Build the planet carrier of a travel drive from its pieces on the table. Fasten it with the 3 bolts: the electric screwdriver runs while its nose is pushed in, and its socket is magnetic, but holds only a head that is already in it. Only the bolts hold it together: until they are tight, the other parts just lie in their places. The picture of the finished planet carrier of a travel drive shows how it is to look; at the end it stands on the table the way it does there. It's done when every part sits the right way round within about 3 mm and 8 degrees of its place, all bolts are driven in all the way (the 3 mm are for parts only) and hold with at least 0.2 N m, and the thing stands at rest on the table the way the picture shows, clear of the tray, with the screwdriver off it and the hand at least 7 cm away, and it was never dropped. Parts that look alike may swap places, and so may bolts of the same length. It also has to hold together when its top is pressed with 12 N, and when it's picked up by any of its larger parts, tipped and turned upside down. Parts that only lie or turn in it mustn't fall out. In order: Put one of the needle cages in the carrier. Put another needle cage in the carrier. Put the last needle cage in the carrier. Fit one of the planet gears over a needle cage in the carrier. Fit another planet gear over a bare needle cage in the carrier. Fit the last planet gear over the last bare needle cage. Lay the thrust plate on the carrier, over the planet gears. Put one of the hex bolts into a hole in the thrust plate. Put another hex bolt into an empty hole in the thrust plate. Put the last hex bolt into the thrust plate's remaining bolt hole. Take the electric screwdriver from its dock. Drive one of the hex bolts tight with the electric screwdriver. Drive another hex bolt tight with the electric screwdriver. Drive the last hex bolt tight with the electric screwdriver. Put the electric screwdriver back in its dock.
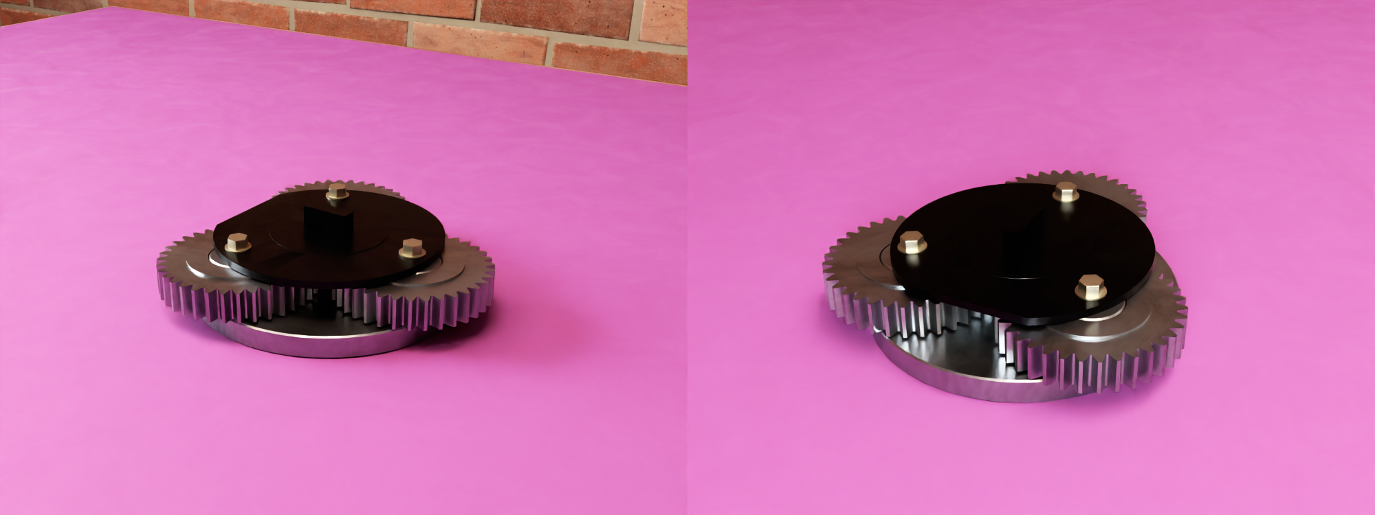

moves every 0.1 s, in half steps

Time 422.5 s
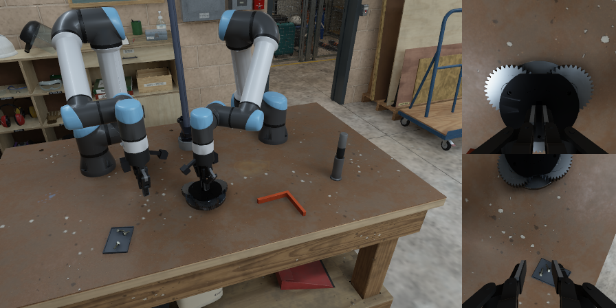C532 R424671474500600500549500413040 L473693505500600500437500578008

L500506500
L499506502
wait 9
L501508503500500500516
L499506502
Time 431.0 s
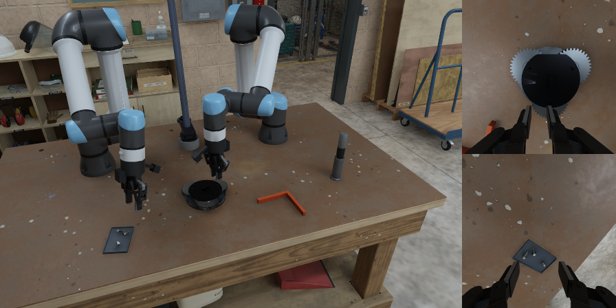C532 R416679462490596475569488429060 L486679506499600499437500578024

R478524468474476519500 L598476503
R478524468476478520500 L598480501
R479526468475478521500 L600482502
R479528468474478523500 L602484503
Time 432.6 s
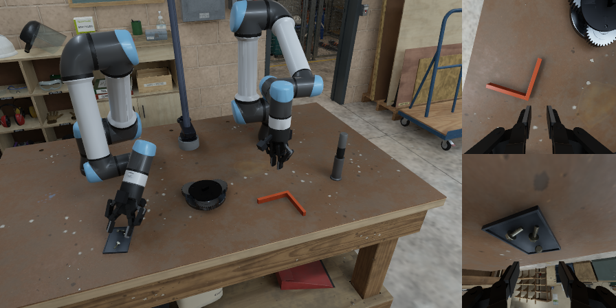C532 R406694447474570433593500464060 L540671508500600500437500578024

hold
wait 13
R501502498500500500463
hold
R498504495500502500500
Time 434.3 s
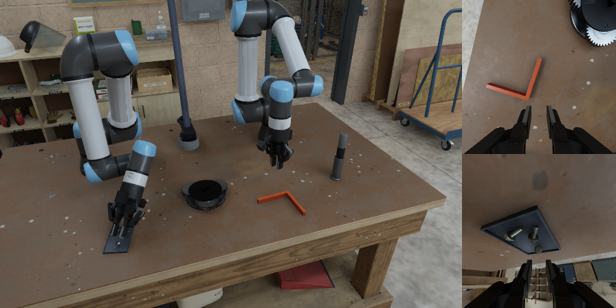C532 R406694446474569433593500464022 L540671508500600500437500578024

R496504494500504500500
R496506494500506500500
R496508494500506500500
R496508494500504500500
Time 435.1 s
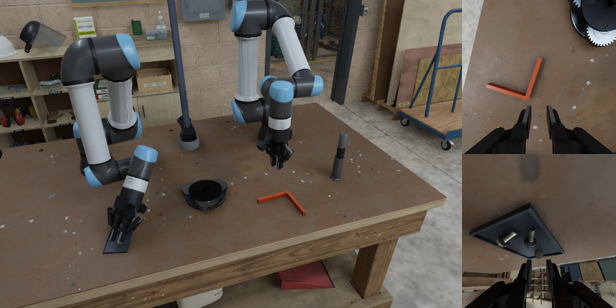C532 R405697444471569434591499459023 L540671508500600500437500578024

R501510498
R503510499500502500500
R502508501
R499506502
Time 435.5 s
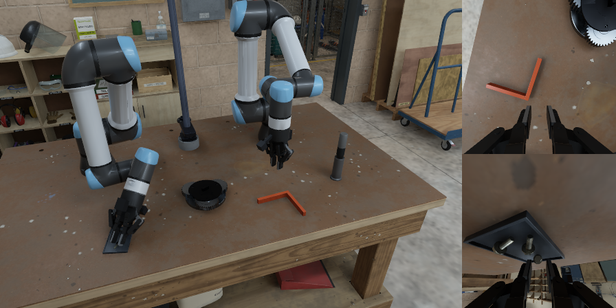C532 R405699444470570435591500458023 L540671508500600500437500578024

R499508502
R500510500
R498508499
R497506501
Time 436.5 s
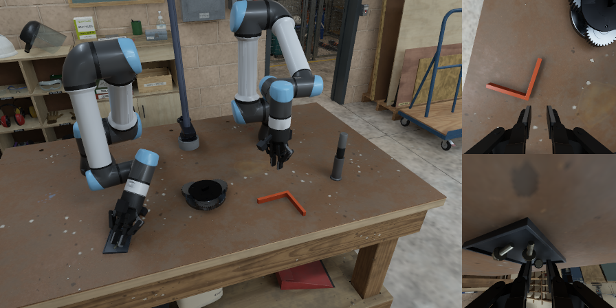C532 R405701444470570435591500458023 L540671508500600500437500578024

R500500500500500500477
hold
hold
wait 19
R498500499
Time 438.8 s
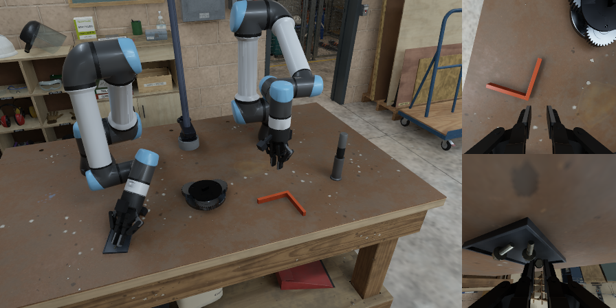C532 R405701444470569435591500458013 L540671508500600500437500578024

R498494499
R499484497
R504472502500504496500
R509462509501508489500
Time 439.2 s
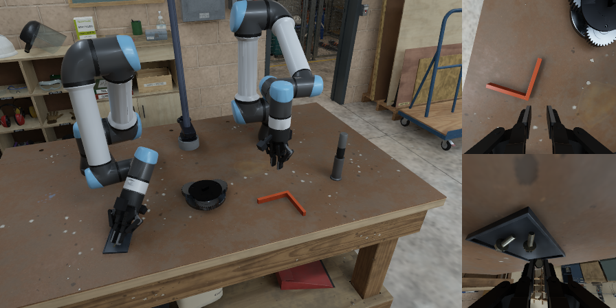C532 R405698444470570435590498457013 L540671508500600500437500578024

R518460517499514482500
R528466520500520476500
R535474520502524472500
R538478522503526470500
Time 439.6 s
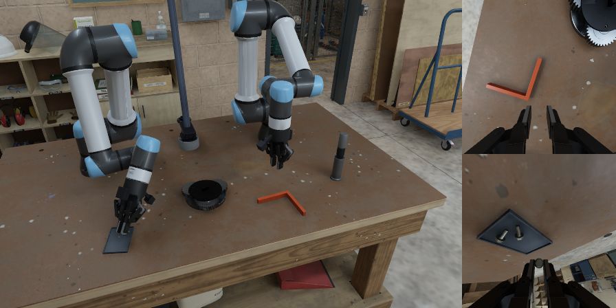C532 R411690448473574438582484445013 L540671508500600500437500577024

R537480526502526472500
R536484528502526472500
R536486528502526472500
R538484527504526473500
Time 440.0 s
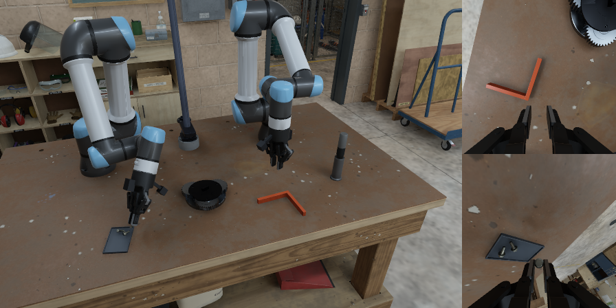C532 R419687454478580444564468430013 L540671508500600500437500578024

R541484526504526473500
R541486526503528475500
R540488527505528476500
R539488529505528476500
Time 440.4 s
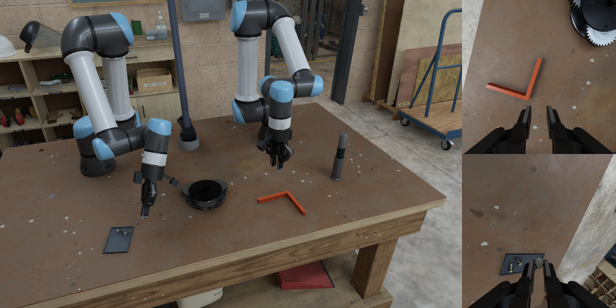C532 R428684459482585450541460418013 L540671508500600500437500578024

R541490530505528476500
R540490527505528476500
R541492530506530477500
R539494529506530477500
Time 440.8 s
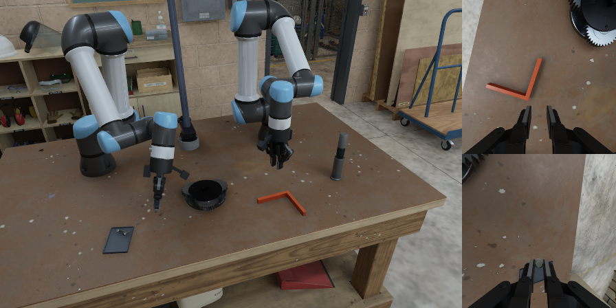C532 R436682466487589456514458410013 L540671508500600500437500577024

R539496529506530477500
R539496529506530478500
R540496527507530479500
R542496528509530480500
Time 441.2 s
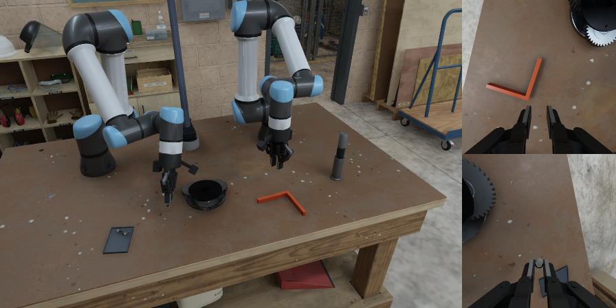C532 R445681472492592462486462409013 L540671508500600500437500578024

R539498529509532480500
R539498529509532480500
R542500528509532480500
R542500528508532482500
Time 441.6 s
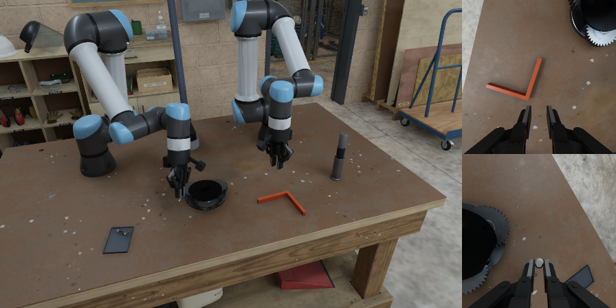C532 R454680479498595470459471413013 L540671508500600500437500578024

R542502528508532482500
R539502529510530483500
R538502528512532484500
R536504528512532484500
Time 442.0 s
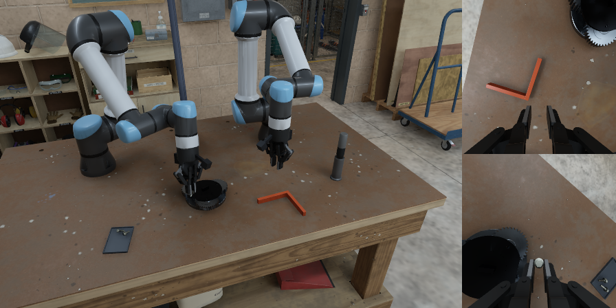C532 R463681485503597476436484425013 L540671508500600500437500578024

R537508526512532484500
R539512525512532484500
R536520523513532486500
R531528519512530488500
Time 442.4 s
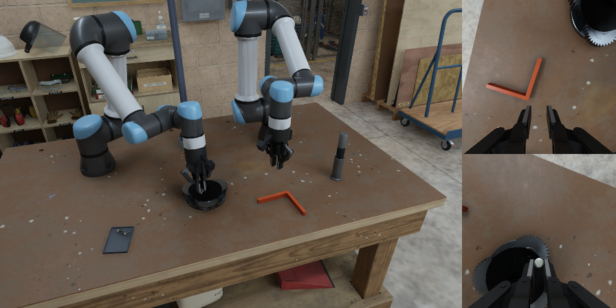C532 R471684491509598484419497442013 L540671508500600500437500578024

R521526512509522491500
R508518506505512494500
R501510503502506496500
hold
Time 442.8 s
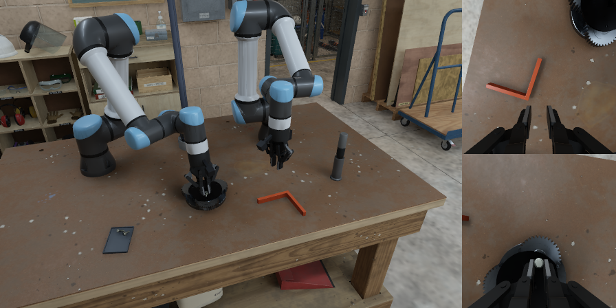C532 R474688492512598487412504452013 L540671508500600500437500577024

hold
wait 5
R502500501
R503504499499500502500
R503510499497500505500
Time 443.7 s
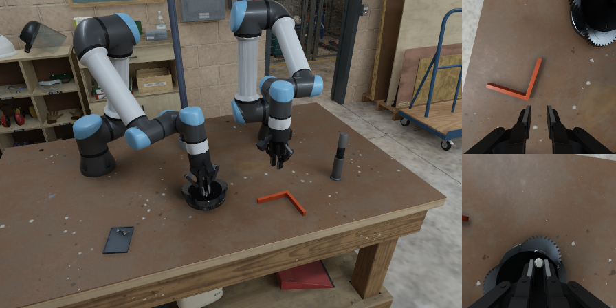C532 R474688492511598487412503452013 L540671508500600500437500577024

R502512501497498505500
R502510501
R501508498
R501506498
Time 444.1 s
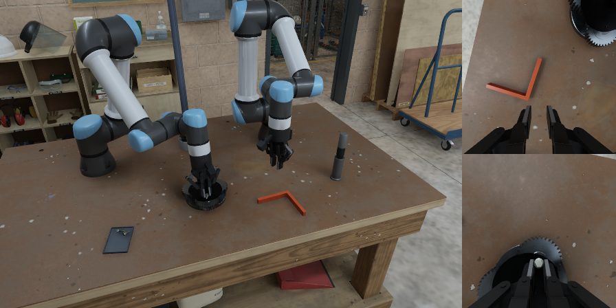C532 R474691492509599486413501451013 L540671508500600500437500578024

hold
hold
R503502499
R503502497
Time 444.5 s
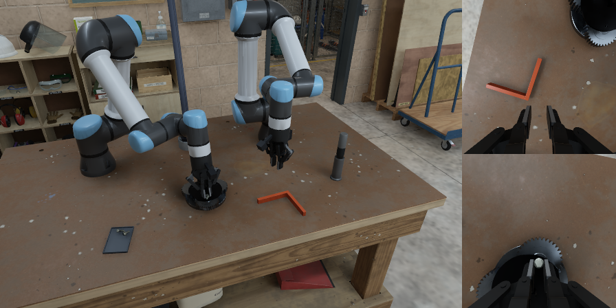C532 R474691492509599486413501451013 L540671508500600500437500577024

R501502498495500497500
R500502500486500491500
R499502502481500489500
R498504504477500487500
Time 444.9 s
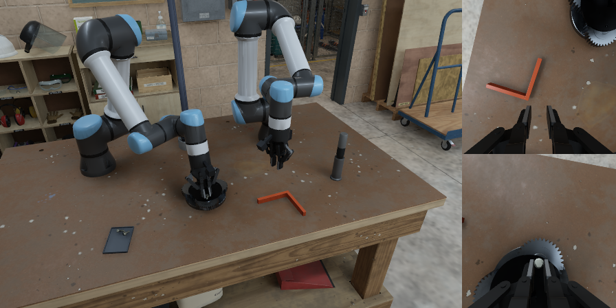C532 R474692493515596476413501451013 L540671508500600500437500577024

R498504504475500486500
R497504505475500486500
R497502505479500488500
R497504505485500491500
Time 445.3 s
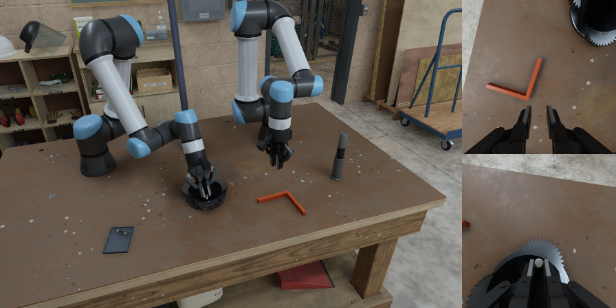C532 R474692494524588460413501451013 L540671508500600500437500578024

R497504505490500493500
hold
hold
hold
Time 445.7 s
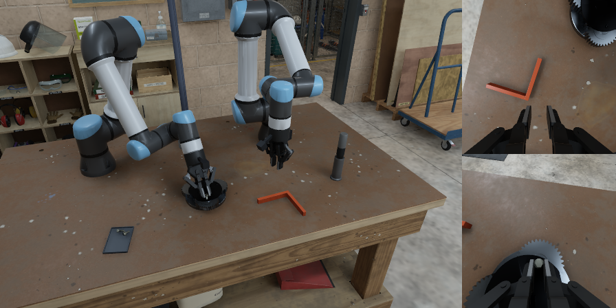C532 R474692494526586456413501451013 L540671508500600500437500578024

hold
R499502502502500501514
R499502502502500501510
hold
hold
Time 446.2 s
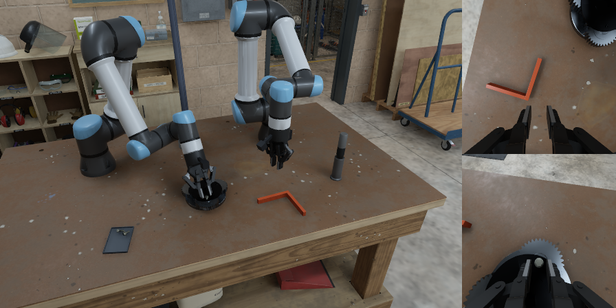C532 R473693494526586457413501451024 L540671508500600500437500578024

hold
hold
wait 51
R500496500
R498488499
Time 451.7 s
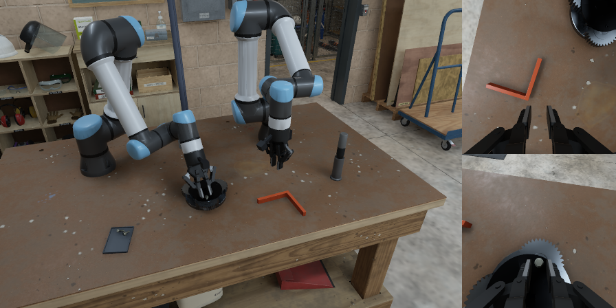C532 R473692494525587457413501451024 L540671508500600500437500578024

R496478498502502501537
R493466497503504499500
R485462493508508493500
R475464488513516486500
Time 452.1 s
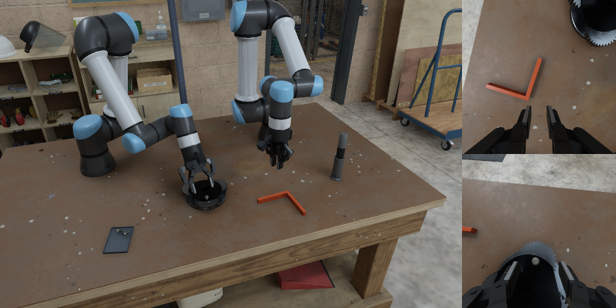C532 R471685493527587459411507455061 L540671508500600500437500578024

R466470484517522482500
R459478483520522481500
R458486481522522481500
R455494479523524484500
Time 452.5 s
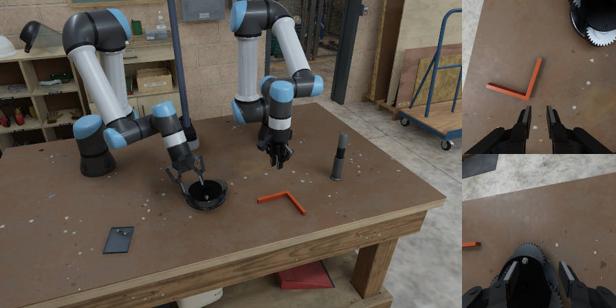C532 R462681489533589468407525474061 L540671508500600500437500577024

R455496479523524484500
R456498480523524484500
R459498479523524484500
R458500476523524484500
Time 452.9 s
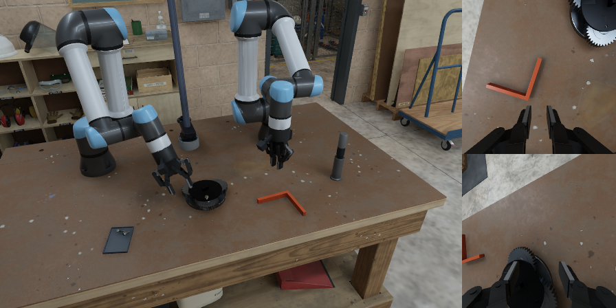C532 R453680484539589476408539497061 L540671508500600500437500578024

R456500475522524486500
R455502477524524487500
R455504477526524488500
R454504475526522488500
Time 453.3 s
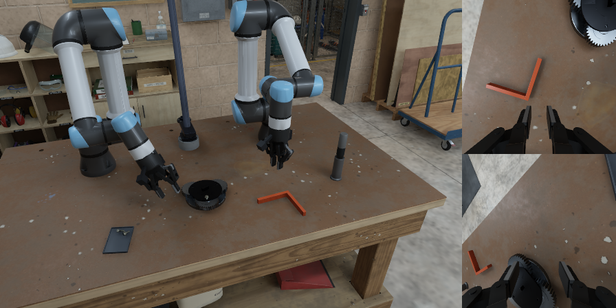C532 R443680479545588485414547521061 L540671508500600500437500577024

R456504475525522489500
R456504475525524489500
R455504477525524489500
R456506480527522490500
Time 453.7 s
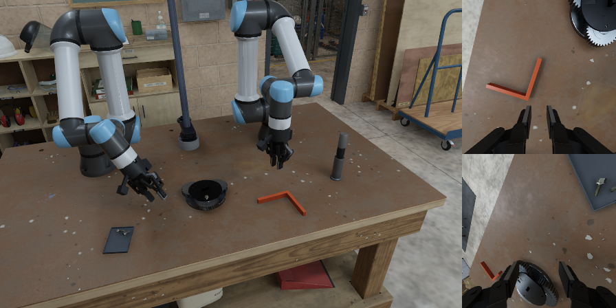C532 R433681474551586493424548545061 L540671508500600500437500578024

R456508482528522491500
R456506482528522493500
R456504480528522493500
R458506481528522493500
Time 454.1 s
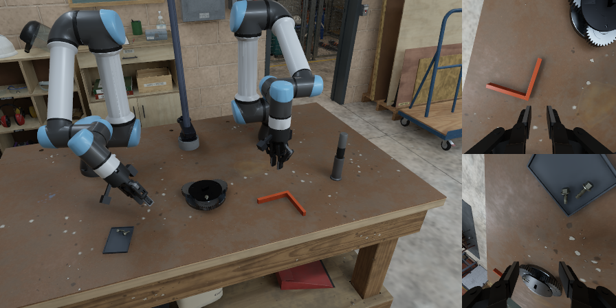C532 R424682470556583502437541566061 L540671508500600500437500578024

R458508481528522493500
R459508479529522494500
R459510479528522496500
R455510477530520496500
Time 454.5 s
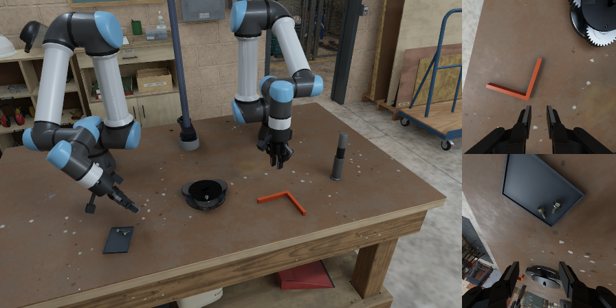C532 R414684466561579510451528583061 L540671508500600500437500578024

R455512477530520496500
R457516478530520496500
R457520478530520496500
R459520479532520497500
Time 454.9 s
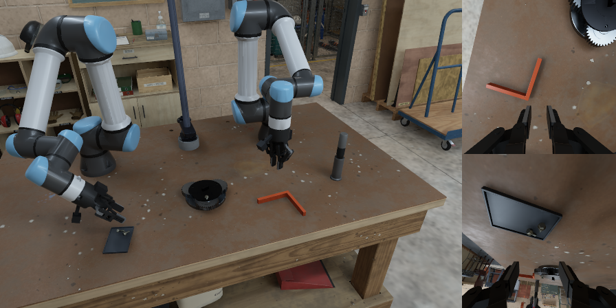C532 R405688461565574518466508593061 L540671508500600500437500578024

R463522481531518499500
R465524480529516500500
R475522486522512499500
R485518493516510499500
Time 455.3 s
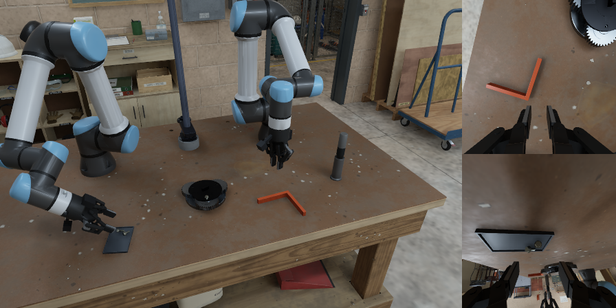C532 R399693457568569524476490597061 L540671508500600500437500578024

R495510497
R498504499502502501500
hold
hold
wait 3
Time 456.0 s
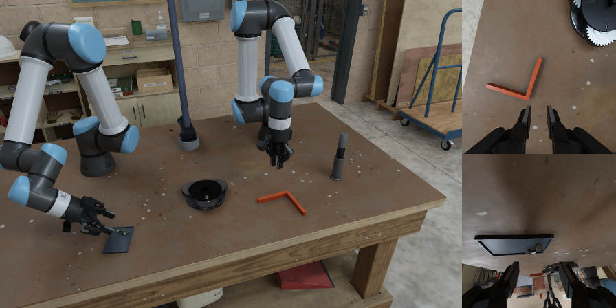C532 R398693457569569524478488597061 L540671508500600500437500577024

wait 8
R501502503500500500460
R503502503500500500460
R507504503500500500460
R507506503500500500484
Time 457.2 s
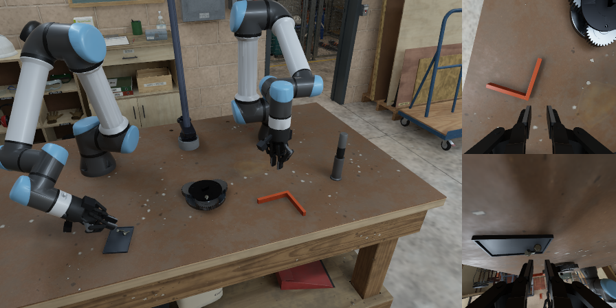C532 R399694457569569524478488597020 L540671508500600500437500577024

R507508503
R508506502500502500500
R507506503
R505508503
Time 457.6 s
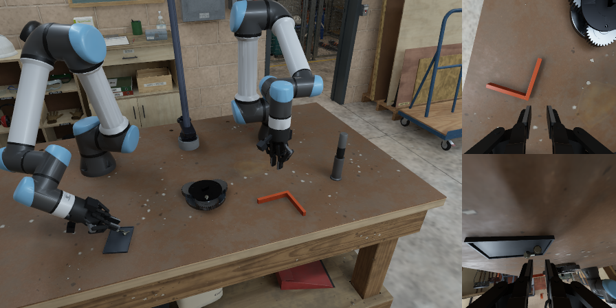C532 R400695458569568524479488597019 L540671508500600500437500578024

R504510502
R502508501
R500508500
R500508500
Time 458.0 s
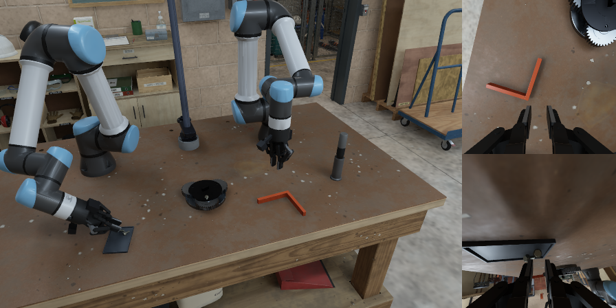C532 R401697458569568524479488597019 L540671508500600500437500578024

R499510502
R499510502
R500510500
R501510498
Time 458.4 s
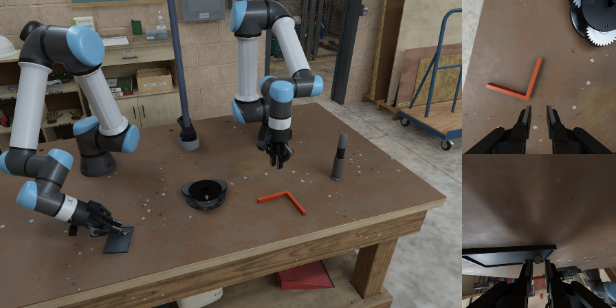C532 R401699458569568524479488597019 L540671508500600500437500577024

R499510497
R498508499
R500500500
hold
